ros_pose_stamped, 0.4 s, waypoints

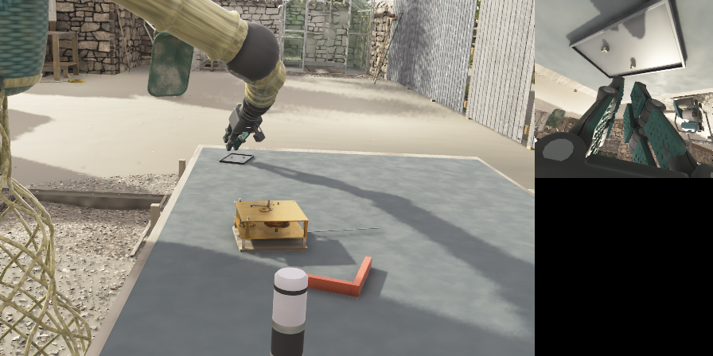R 777 268 58, -1 72 -70, -100 -1 0, 12. Camera -41 -1350 428, 49 83 -26, 87 -50 5
pose: {position: {x: 0.7769, y: 0.2682, z: 0.0578}, orientation: {x: -0.653, y: 0.650, z: 0.277, w: 0.274}}
gripper: {position: 0.0123}

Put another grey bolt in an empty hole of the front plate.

pose: {position: {x: 0.7770, y: 0.2684, z: 0.0553}, orientation: {x: -0.650, y: 0.652, z: 0.277, w: 0.274}}
